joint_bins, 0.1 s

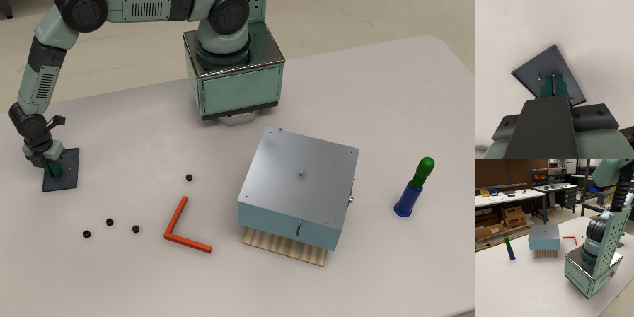R joints 79 67 5 80 -9 34 -43, 138 -573 16, 0 0 -100, -45 -89 0, 9. Camera 1046 -285 1085, -60 17 -78, 27 96 0

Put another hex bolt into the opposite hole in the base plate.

128 128 128 128 128 128 128 1
